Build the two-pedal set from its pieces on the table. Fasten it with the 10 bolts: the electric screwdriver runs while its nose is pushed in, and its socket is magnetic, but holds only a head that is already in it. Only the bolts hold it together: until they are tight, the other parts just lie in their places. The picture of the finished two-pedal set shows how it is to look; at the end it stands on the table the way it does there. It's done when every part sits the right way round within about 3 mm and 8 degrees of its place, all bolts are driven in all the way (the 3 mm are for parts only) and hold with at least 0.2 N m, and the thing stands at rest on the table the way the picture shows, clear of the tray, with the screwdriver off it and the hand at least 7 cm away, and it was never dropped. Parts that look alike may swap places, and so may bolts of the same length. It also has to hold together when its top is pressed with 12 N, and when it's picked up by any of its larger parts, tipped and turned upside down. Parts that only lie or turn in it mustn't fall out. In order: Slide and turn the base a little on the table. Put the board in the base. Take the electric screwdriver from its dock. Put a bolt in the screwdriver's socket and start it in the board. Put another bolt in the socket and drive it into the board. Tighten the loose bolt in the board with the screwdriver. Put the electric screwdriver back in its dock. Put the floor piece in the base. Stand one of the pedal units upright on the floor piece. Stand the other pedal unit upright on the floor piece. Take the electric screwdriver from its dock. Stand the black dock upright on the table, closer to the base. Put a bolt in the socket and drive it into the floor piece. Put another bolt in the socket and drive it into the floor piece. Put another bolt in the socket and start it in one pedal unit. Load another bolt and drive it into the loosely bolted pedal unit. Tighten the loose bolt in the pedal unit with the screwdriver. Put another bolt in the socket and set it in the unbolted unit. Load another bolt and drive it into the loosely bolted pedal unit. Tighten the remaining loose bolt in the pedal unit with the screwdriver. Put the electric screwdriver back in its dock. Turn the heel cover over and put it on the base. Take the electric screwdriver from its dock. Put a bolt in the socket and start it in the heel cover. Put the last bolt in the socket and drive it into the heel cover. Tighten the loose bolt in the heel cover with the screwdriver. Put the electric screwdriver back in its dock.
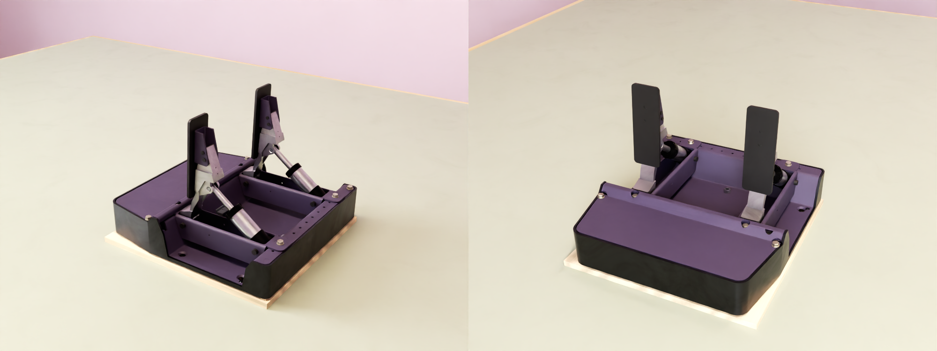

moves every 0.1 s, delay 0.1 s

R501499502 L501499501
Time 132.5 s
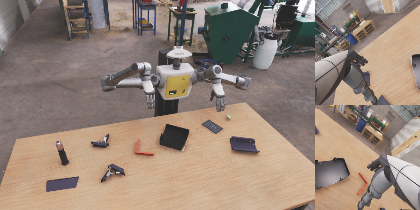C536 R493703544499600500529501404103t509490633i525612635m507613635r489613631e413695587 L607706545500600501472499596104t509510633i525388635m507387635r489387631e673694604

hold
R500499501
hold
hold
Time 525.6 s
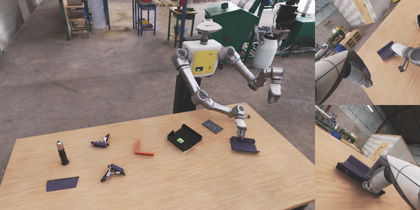C536 R668775532493587452489451413000t517540634i518557636m507547580r489544571e588721590 L720717571501600500514500599000t519455622i520446623m507452570r489454562e729725661

Rt500503499i500495498
Rt502516493i503482492m500500498r500500498
Rt503528486i506471485m500500496r500500497
Rt504532483i507468481r500500497
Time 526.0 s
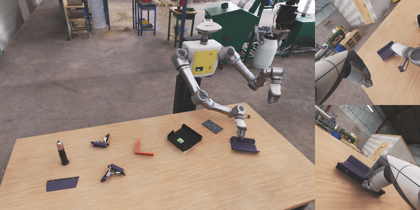C536 R668775532493587452489451413000t517542634i518555635m507547580r489544570e588721590 L720717571501600500514500599000t519455622i520446623m507452570r489454562e729725661

Rt504532484i507468482m500500497r500500497
Rt504531485m500500497r500500497
Rt503530485m500500497r500500497
Rt503530485m500500497r500501497
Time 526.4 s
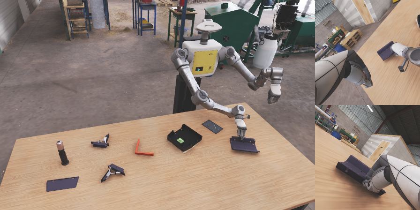C536 R668775532493587452489451413000t517543633i518555635m507547575r489544566e588721590 L720717571501600500514500599000t519455622i520446623m507452570r489454562e729725661

Rt504531485m500500497r500501497
Rt504531485m500500497r500501497
Rt504531485m500500497r500501497
Rt503531485m500501497
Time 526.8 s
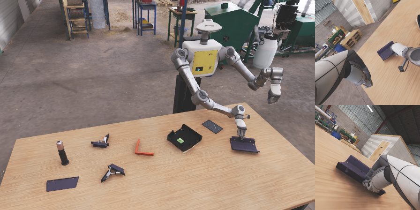C536 R668775532493587452489451414000t517543633i518555635m507547571r489545562e588721590 L720717571501600500514500599000t519455622i520446623m507452570r489454562e729725661

Rt503531485r500501499
Rt503531485m500502499
Rt503531484
Rt503531484
Rt503531485
Rt503530485
Rt503530485
Rt503530485
Rt503530485
Rt503530485
Rt503530485
Rt503530485
Rt503530485
Rt503530485
Rt503530485
Rt503530485
Rt503530485
Rt503530485
Rt503530485
R499496501t503530485
R499494501t503530485
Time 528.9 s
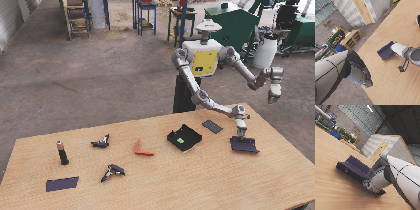C536 R668775532493587452489451414000t517543633i518555635m507549568r489546560e588721590 L720717571501600500514500599000t519455622i520446623m507452570r489454562e729725661

R499489501t503530485
R499483501t503530485e500492493
R499475502t503530485
R499470501t503530485
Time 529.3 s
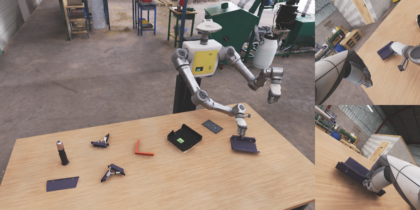C536 R668771532493587452489451413000t517543633i518555635m507549568r489546560e588720588 L720717571501600500514500599000t519455622i520446623m507452570r489454562e729725661

R498468500t503531484
R498471500t503531484
R498478501t503530485e500491493
R499484501t503530485
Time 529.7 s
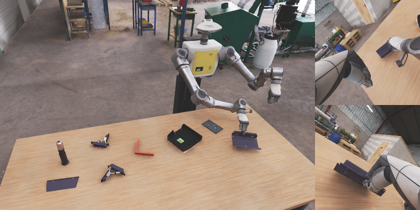C536 R668760532493588453489452413000t517543633i518555635m507549568r489546560e586716584 L720717571501600500514500599000t519455622i520446623m507452570r489454562e729725661

R499490501t503530485
Rt503530485
Rt503530485
Rt503530485
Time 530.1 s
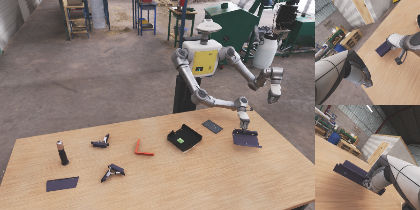C536 R668756532493588453489452413000t517543633i518555635m507549568r489546560e585714582 L720717571501600500514500599000t519455622i520446623m507452570r489454562e729725661

Rt503530485
Rt503530485
Rt503530485
Rt503530485 B500496500
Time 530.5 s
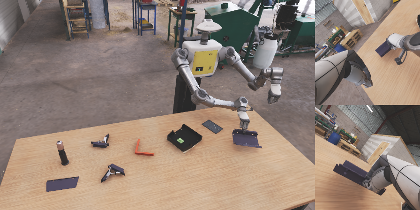C536 R668756532493588453489452413000t517543633i518555635m507549568r489546560e585714583 L720717571501600500514500599000t519455622i520446623m507452570r489454562e729725661

Rt503530485 B500487500
Rt503530485 B500474501
R495497500t503530485 B500461501
R495497500499500499500t503530485 B500450501
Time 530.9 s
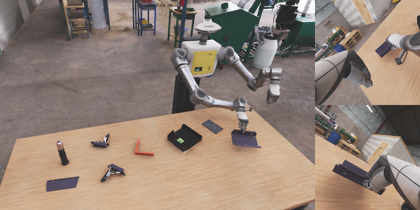C536 R664756531493588452489452413000t517543633i518555635m507549568r489546560e580714581 L716718570500600500514500599000t519455622i520446623m507452570r489454562e724725659

Rt503530485 B500442501
Rt503530485 B500437501
Rt503530485 B500435501
Rt503530485 B500436501
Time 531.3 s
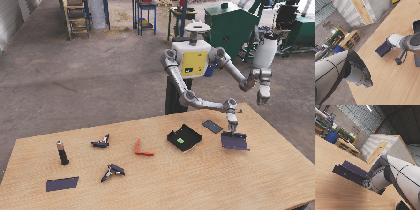C536 R641756524493588452489452413000t517543633i518555635m507549568r489546560e558714574 L693717563501600500514500599000t519455622i520446623m507452570r489454562e702725652

Rt503530485 B499440501
Rt503530485 B499447500
Rt503530485 B500456500
Rt503530485 B500468500
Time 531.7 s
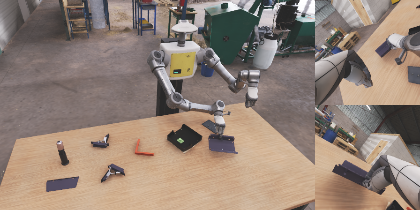C536 R615756516494588452489452413000t517543633i518555635m507549568r489546560e531714565 L666717555501600500514499599000t519455622i520446623m507452570r489454562e674725644

Rt503530485 B500482500
Rt503530485
Rt503530485
Rt503530485
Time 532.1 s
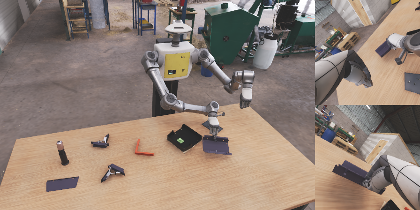C536 R608756514494588452489452413000t517543633i518555635m507549568r489546560e526714564 L660717553501600501514499599000t519455622i520446623m507452570r489454562e669725643

Rt503530485
Rt503530485
Rt503530485
Rt503530485
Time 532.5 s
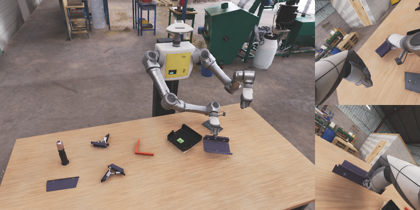C536 R609756514493588452489452413000t517543633i518555635m507549568r489546560e526714564 L661717554501600500514500599000t519455622i520446623m507452570r489454562e669725643

Rt503530485
Rt503530485
Rt503530485
Rt503530485
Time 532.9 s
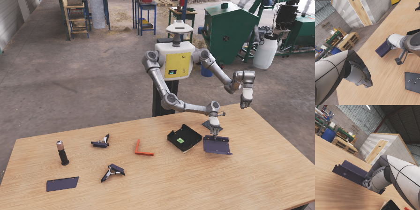C536 R609756514493588452489452413000t517543633i518555635m507549568r489546560e526714564 L661717554501600500514500599000t519455622i520446623m507452570r489454562e669725643

Rt502530485
Rt502530485i507468481
Rt502530485
Rt502530485
Rt502531485
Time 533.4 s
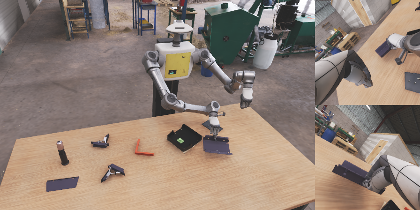C536 R609756514493588452489452413000t517543633i518554635m507549568r489546560e526714564 L661717554501600500514500599000t519455622i520446623m507452570r489454562e669725643

Rt502531485
Rt502531485
Rt502531485
Rt502531485
Rt502531485
Rt502531485
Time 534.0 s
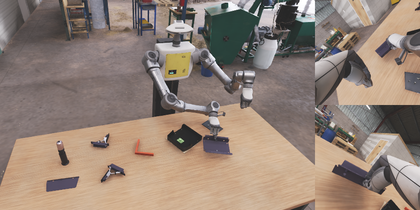C536 R609756514493588452489452413000t517543633i518554635m507549568r489546560e526714564 L661717554501600500514500599000t519455622i520446623m507452570r489454562e669725643

Rt502531485
Rt502531485
Rt502531485
Rt502531485
Rt502531485
Rt502531485
Rt502531485
Rt502531485
Rt502531485
Rt502531485
Rt502531485
Rt502531485
Rt502531485
Rt502531485
Rt502531485
Rt502531485
Rt502531485
Rt502531485
Rt502531485
Rt502531485
Rt502531485
Rt502531485
Rt502531485
Rt502531485
Rt502531485
Rt502531485
Rt502531485
Rt502531485
Rt502531485
Rt502531485
Rt502531485
Rt502531485
Rt502531485
Rt502531485
Rt502531485
Rt502531485
R498497501499499500500t502531485
R496497502499497500500t502531485i506468482
R492497502499493499500t502531485
R489497503499489499500t502531485
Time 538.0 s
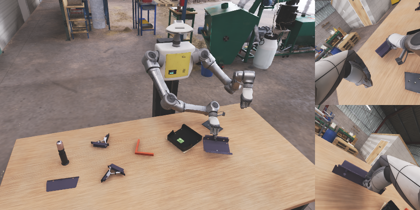C536 R609756514495587452492452413000t517543633i519554635m507549568r489546560e523714562 L661717554501600500514500599000t519455622i520446623m507452570r489454562e669725643

R486496503499486499500t502531484
R484495503499483499500t502531484
R482495502500482499500t502531484e458492481
R482496502500481499500t502531485
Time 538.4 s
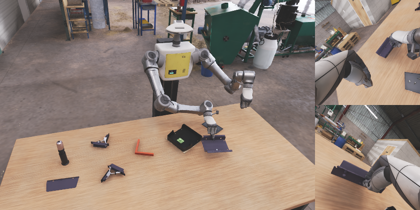C536 R604755515504587451508451413000t517543633i519554635m507549568r489546560e511714558 L661717554501600500514500599000t519455622i520446623m507452570r489454562e669725643

R483495503499481498500t502531485
R483496504499481498500t502531485
R483495503499481499500t503531485e460485488
R482495502500481499500t503531485
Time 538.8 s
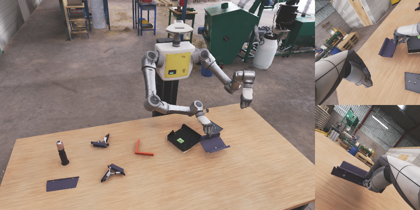C536 R598754517518587454530451419000t517543633i519554635m507549568r489546560e493710552 L661717554501600500514500599000t519455622i520446623m507452570r489454562e669725643

R482495502500481498500t503531485
R483495503500481498500t503531484
R483495503500481498500t503531485e465484496
R483495502500481498500t503531485
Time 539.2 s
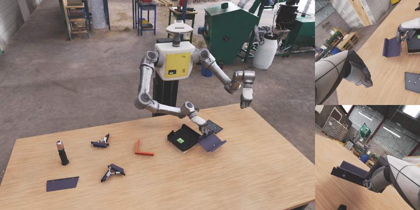C536 R591753518531587462553450432000t517543633i519554635m507549568r489546560e473702549 L661717554501600500514500599000t519455622i520446623m507452570r489454562e669725643

R483495502500481498500t503531485
R483496502500481498500t503531485
R483495501500481498500t503531485
R483496501500481498500t503531485
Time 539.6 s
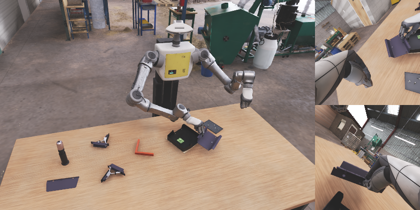C536 R585753519540586470567450446000t517543633i519554635m507549568r489546560e463699550 L661717554501600500514500599000t519455622i520446623m507452570r489454562e669725643

R483496502500481497500t503531484i506469482
R484496502500481497500t503531484
R484495501500481498500t503531484
R483495501500481498500t503531484
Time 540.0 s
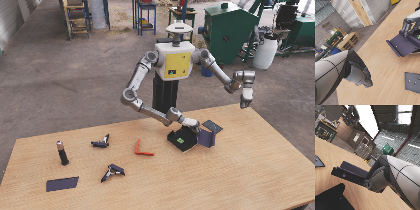C536 R579752521549586482579448466000t517543633i518554635m507549568r489546560e453701554 L661717554501600500514500599000t519455622i520446623m507452570r489454562e669725643

R483495501500481498500t503531485
R484496501500482498500t503531485
R485495502500482498500t503531485e503514506
R486495502501481497500t503531484
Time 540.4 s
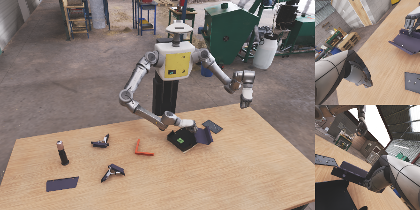C536 R572751522553585496585447492000t517543633i518554635m507549568r489546560e448708560 L661717553501600500514500599000t519455622i520446623m507452570r489454562e669725643

R485495502501481498500t503531484
R486495501501481498500t503531484
R486494501500481498500t503531484
R486495501501481498500t503531484
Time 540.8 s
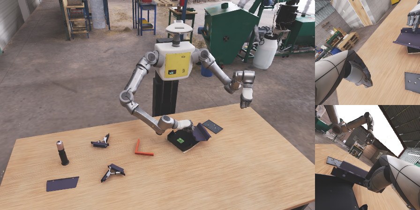C536 R567750523553584509583446512000t517543633i518554635m507549568r489546560e450709559 L661717553501600500514500599000t519455622i520446623m507452570r489454562e669725643

R485495501501481498500t503531484
R486495501501481498500t503531484
R487496501500482498500t503531484
R488497501501483498500t503531484
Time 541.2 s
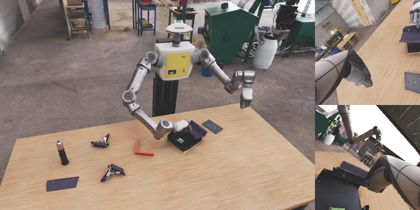C536 R560749524550583525574444537000t517543633i518554635m507549568r489546560e457706555 L661717553501600500514499599000t519455622i520446623m507452570r489454562e669725643

R490499501501485499500t503531484
R492501501501488499500t503531484
R495503501501493499500t503531484
R498504501501497499500t503531484
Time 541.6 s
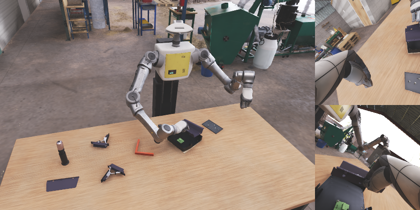C536 R556750524546582533566443549000t517543633i518554635m507549568r489546560e463705553 L661717553501600500514499599000t519455622i520446623m507452570r489454562e669725643

R499502501t503531484
R499500501501499500500t503531484
Rt503531484
Rt503531484
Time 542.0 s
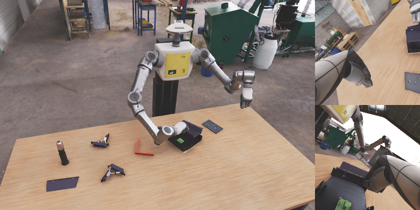C536 R555752524545582535564443551000t517543633i518554635m507549568r489546560e465706553 L661717553501600500514500599000t519455622i520446623m507452570r489454562e669725643

Rt503531484
Rt503531484
Rt503531484
Rt503531484
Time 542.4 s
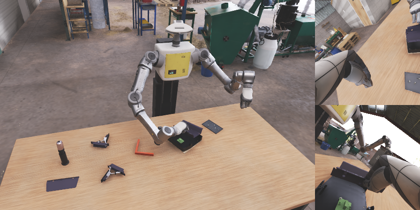C536 R556752524545582535564443551000t517543633i518554635m507549568r489546560e465706552 L661717553501600500514499599000t519455622i520446623m507452570r489454562e669725643

Rt503531484
R499497502502500499500t503531484
Rt503531484
R499498501t503531484
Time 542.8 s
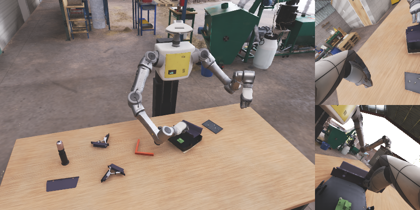C536 R555752525545582536564442551000t517543633i518554635m507549568r489546560e465706553 L661717553501600500514499599000t519455622i520446623m507452570r489454562e669725643

Rt503531484
R500498501500500500500t503531484
Rt503531484
Rt503531484
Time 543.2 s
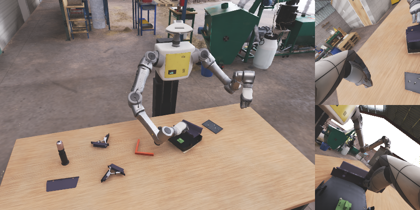C536 R556752525545582536564443551000t517543633i518554635m507549568r489546560e465706552 L661717553501600500514499599000t519455622i520446623m507452570r489454562e669725643

Rt503531484
Rt503531484
Rt503531484
Rt503531484
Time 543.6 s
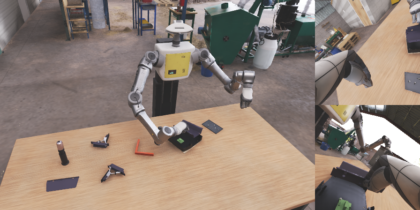C536 R556752525545582536564443551000t517543633i518554635m507549568r489546560e465706552 L661717553501600500514499599000t519455622i520446623m507452570r489454562e669725643

Rt503531484
Rt503531484
Rt503531484
Rt503531484
Rt503531484
Rt503531484
Rt503531484
Rt503531484
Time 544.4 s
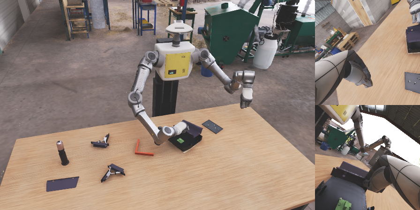C536 R556752525545582536564443551000t517543633i518554635m507549568r489546560e465706552 L661717553501600500514499599000t519455622i520446623m507452570r489454562e669725643

R499500501t503531484
R499504501501501499500t503531484
R500509501502502499500t503531484
R500513501t503531484
R500512501501501499500t503531484
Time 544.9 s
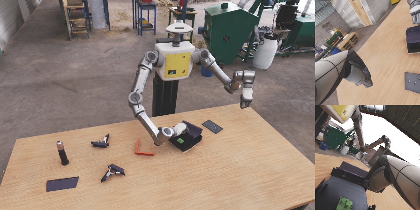C536 R556756525546581536565442549000t517543633i518554635m507549568r489546560e467709553 L661717554501600500514500599000t519455622i520446623m507452570r489454562e669725643

R500507501t503531484
R499502501501501499500t503531484
Rt503531484
Rt503531484
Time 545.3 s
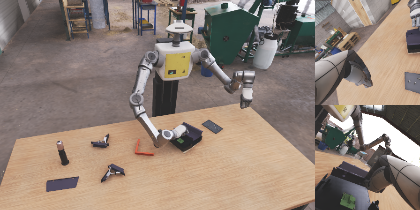C536 R556759524547581536565441548000t517543633i518554635m507549568r489546560e467710554 L661717553501600500514499599000t519455622i520446623m507452570r489454562e669725643

Rt503531484
Rt503531484
Rt503531484
Rt503531484
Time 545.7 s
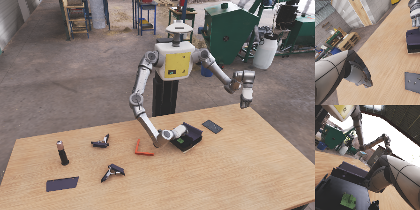C536 R556759524547581536565441548000t517543633i518554635m507549568r489546560e467710554 L661717553501600500514499599000t519455622i520446623m507452570r489454562e669725643

Rt503531484
Rt503531484
Rt503531484
Rt503531484
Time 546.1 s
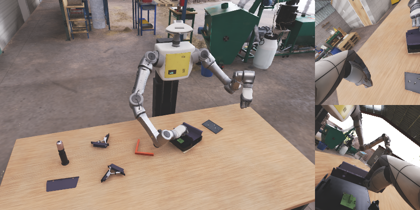C536 R556759524547581536565441548000t517543633i518554635m507549568r489546560e467710554 L661717553501600500514499599000t519455622i520446623m507452570r489454562e669725643

Rt503531484
Rt503531484
Rt503531484
Rt503531484
Rt503531484
Rt503531484
Rt503531484
Rt503531484
Rt503531484
Rt503531484
Rt503531484
Rt503531484
Rt503531484
Rt503531484
Rt503531484
Rt503531484
R500500501t503531484
R500502501t503531484
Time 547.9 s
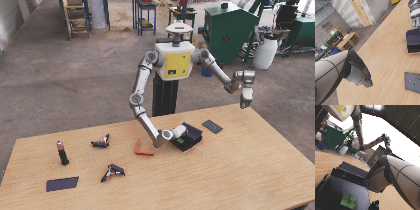C536 R556759524547581536565441548000t517543633i518554635m507549568r489546560e467710554 L661717553501600500514500599000t519455622i520446623m507452570r489454562e669725643

R500504501t503531484
R499504501t503531484
R499504501t503531484
R499503501t503531484
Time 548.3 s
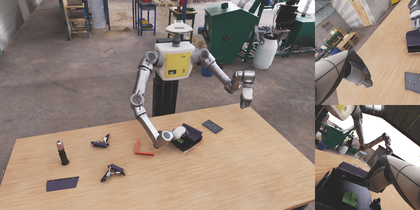C536 R556762524547581536565441548000t517543633i518554635m507549568r489546560e469712555 L661717553501600500514499599000t519455622i520446623m507452570r489454562e669725643

R499503502t503531484
R498502503500501499500t503531484
R497502503500502499500t503531484
R497502502500500500500t503531484
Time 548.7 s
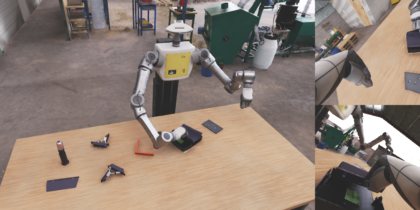C536 R556764525548581535565441548000t517543633i518554635m507549568r489546560e469712555 L661717553501600500514499599000t519455622i520446623m507452570r489454562e669725643

R498501502501496500500t503531484
R499501501501493499500t503531484
R499502501500494500500t503531484
R499503502500495500500t503531484
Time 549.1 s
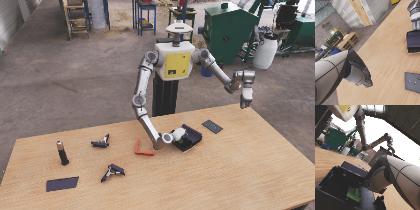C536 R555766525546580538562441551000t517543633i518554635m507549568r489546560e472713555 L661717553501600500514499599000t519455622i520446623m507452570r489454562e669725643

R499503501500497500500t503531485
R499504501t503531485
R498504502t503531485
R498504502500500500500t503531484
